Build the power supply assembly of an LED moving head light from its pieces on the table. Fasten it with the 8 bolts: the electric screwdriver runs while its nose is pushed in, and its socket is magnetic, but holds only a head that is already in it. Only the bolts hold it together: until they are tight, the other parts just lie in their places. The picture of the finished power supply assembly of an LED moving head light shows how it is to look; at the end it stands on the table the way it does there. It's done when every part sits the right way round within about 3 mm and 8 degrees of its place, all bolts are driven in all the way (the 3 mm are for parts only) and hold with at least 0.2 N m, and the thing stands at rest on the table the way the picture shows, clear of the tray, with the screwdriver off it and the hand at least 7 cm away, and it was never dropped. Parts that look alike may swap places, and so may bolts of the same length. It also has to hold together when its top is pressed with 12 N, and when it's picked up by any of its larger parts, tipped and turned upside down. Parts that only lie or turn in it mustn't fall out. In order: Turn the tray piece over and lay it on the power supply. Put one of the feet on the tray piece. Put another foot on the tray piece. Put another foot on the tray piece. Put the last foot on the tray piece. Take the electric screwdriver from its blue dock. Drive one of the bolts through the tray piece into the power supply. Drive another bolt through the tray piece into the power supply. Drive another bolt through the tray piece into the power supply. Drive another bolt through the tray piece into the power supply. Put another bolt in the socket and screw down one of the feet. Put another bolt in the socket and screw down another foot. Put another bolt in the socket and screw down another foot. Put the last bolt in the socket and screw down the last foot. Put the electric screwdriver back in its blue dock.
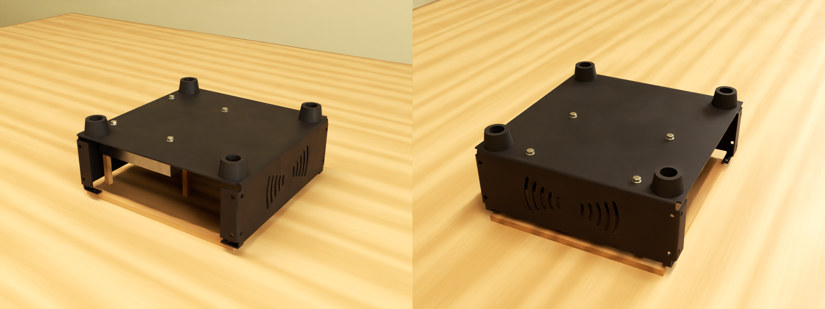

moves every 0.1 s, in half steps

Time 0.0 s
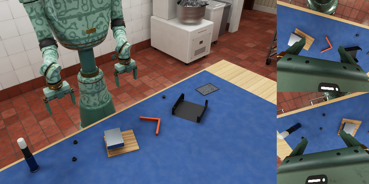C536 R394677464500600501581500559110e370623532 L470682526500600500580500560110e458622597

hold
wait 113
R500500498498496502500
R503500490496486504500
R506500477491472507500
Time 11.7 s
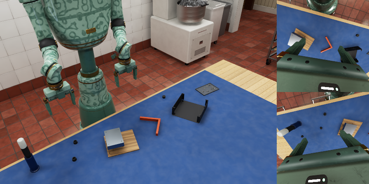C536 R395677462498600498576503564110e370623531 L470683526500600500580500560110e458622597

R512500463484454514500
R518498448478436520500e510496481
R525492434473420527500
R534484423470406535500e513492471
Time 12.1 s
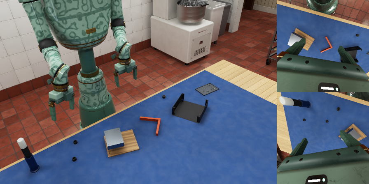C536 R399676450487597478534526591110e371622527 L470683526500600500580500560110e458622597

R545476412467392545500
R560468404464380555500e514488465
R577458400461372566500
R595448403456364578500e514484461
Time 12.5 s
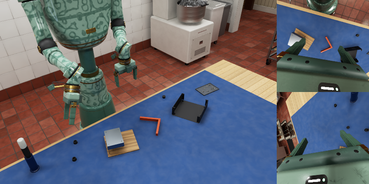C536 R413669429485579440439541568110e374619518 L470683526500600500580500560110e458622597

R610440413452360591500
R626438431447360603500e510482459
R636444450442362615500
R640454472435364622500e508480459
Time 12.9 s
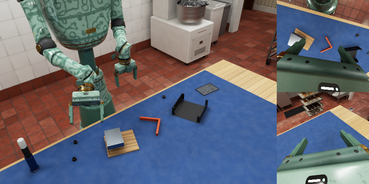C536 R440657416514546413407477472110e377614509 L470683526500600500580500560110e458622597

R633470494430368625500
R621492517424372627500e504476460
R599514531421378624500
R572538542421384620500e502474462
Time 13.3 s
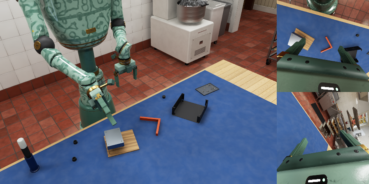C536 R464657420557533425507407464110e379609500 L470683526500600500580500560110e458622597

R540554542422390612500
R510566539427394605500
R483572532434400596500
R459570524441408586500e501478474
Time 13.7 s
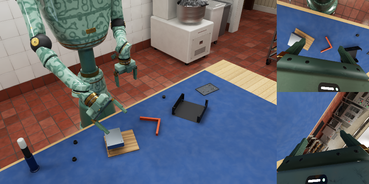C536 R464671427572551454569441542110e379604493 L470683526500600500580500560110e458622597

R446566516450418575500
R439554506459428564500
R438544501468440555500
R444532498477452544500
